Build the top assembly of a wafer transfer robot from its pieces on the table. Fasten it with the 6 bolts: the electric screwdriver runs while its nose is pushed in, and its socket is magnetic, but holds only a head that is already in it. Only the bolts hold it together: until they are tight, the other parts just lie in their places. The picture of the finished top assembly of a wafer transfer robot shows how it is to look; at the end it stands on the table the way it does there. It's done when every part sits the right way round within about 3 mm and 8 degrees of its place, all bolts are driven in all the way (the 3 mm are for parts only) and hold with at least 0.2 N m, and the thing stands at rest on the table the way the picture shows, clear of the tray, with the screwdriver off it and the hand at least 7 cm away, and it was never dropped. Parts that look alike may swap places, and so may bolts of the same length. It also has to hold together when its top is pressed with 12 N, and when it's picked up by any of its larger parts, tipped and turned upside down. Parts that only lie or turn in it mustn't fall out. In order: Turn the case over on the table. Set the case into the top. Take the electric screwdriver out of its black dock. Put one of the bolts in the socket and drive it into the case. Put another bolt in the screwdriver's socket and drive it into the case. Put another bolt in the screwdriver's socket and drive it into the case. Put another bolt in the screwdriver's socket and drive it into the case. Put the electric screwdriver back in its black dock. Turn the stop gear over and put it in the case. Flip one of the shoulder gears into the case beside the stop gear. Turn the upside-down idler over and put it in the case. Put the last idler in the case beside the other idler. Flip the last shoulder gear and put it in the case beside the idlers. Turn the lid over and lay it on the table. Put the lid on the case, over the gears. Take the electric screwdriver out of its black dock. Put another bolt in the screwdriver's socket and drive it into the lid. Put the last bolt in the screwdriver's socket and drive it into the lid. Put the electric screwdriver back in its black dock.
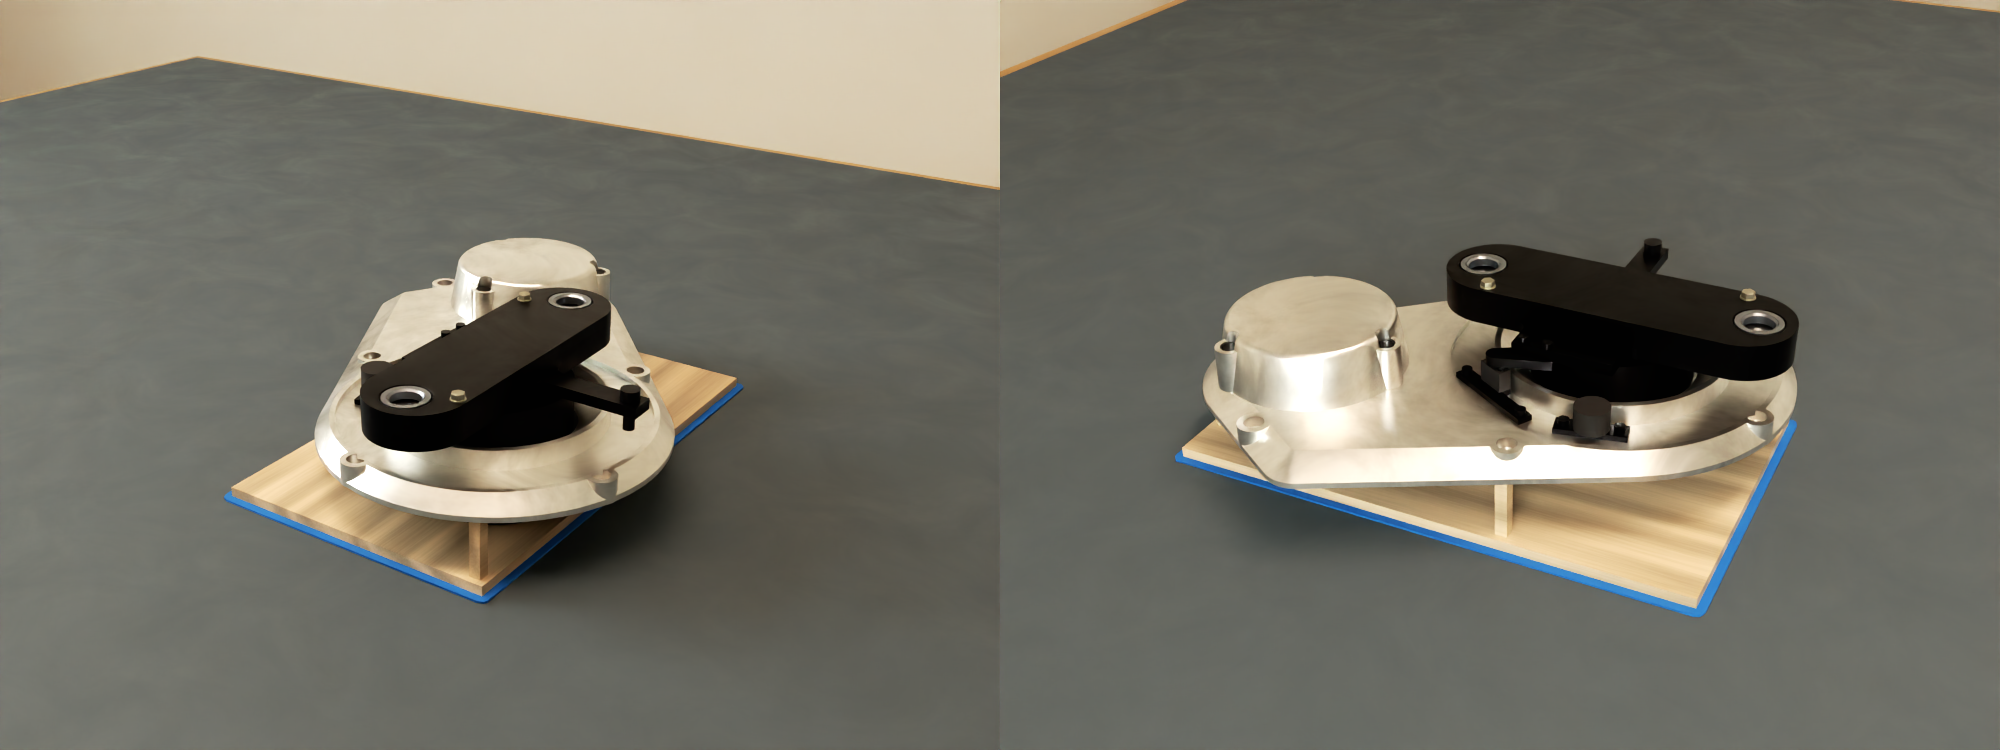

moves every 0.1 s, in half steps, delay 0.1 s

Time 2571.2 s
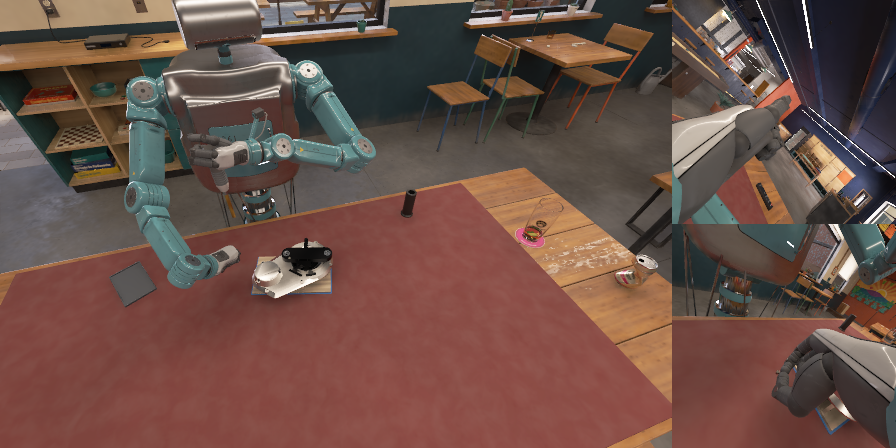C545 R416701403490595531569484571000t518541605i519554607m506545563e364648422 L416594403401485501499515599000t566405580i522460574m505459574e518636462

R493484489519532490500 L491500493
R491486489519532492500 L491500493500496498500
R491486489521532492500 L491500491e486504495
R491486489523530492500 L489498491500496500500e487504493
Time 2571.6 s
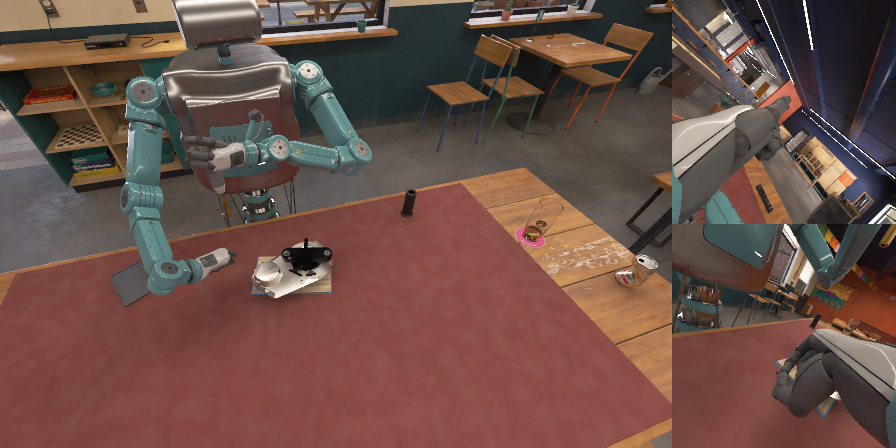C545 R415697401506590544582470549000t518541605i519554607m506545563e359650424 L414595401401485499497514599000t566405580i522460574m505459574e515638461

R491488487523530492500 L489500491500496500500
R491488487523530494500 L487500491500496500500
R491486487525530494500 L487498491500496500500
R491486489525528494500 L485500489500494498500
